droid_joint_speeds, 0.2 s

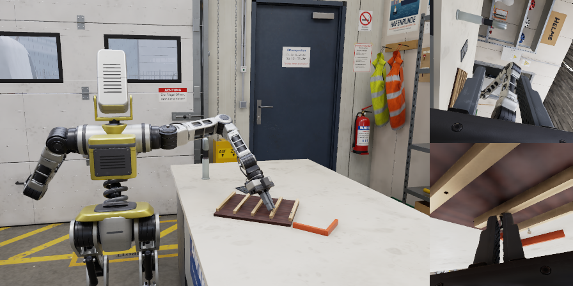R joints 108 62 99 110 -62 -30 -42, -198 -613 802, -53 -30 -79, 50 -87 0, 6. L joints 22 29 -11 111 -65 71 35, 399 73 971, 0 -100 0, 0 0 100, 40. Torso joints 308. Base. Camera -1454 -124 1301, 96 -20 -17, -20 -98 0

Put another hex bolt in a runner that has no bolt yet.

[0.00, 0.00, 0.00, 0.00, 0.00, 0.00, 0.00, 1.00, 0.00, 0.00, 0.00, 0.00, 0.00, 0.00, 0.00, 0.64, 0.000, 0.000, 0.000, 0.00]
